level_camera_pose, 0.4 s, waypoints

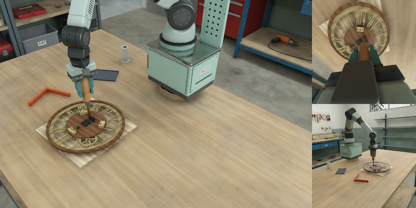R -259 630 878, 0 100 0, 81 0 58, 34. Camera 791, 1 62 79, 100 -2 0
R435657469500600500581500558034

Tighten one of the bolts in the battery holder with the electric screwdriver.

R435658470500600500582500558000
